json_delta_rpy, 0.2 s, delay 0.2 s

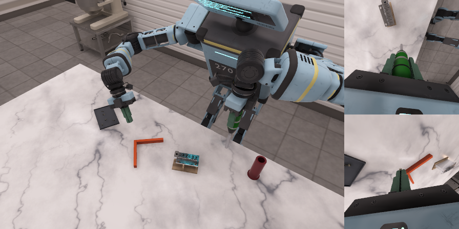R 543 -290 69, 17 50 -85, -49 79 36, 2. L 466 144 275, -1 0 -100, -100 4 1, 35. Base. Camera 989 261 798, -58 -40 -71, -58 81 1

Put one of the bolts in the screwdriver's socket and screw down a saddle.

{"right": {"position": {"x": -2.9, "y": 18.7, "z": 1.5}, "rotation": {"roll": 7.1, "pitch": 7.7, "yaw": -10.5}, "grip": 0.00}, "left": {"position": {"x": 11.7, "y": -45.9, "z": -2.3}, "rotation": {"roll": 0.1, "pitch": 0.0, "yaw": -11.0}, "grip": 0.00}}
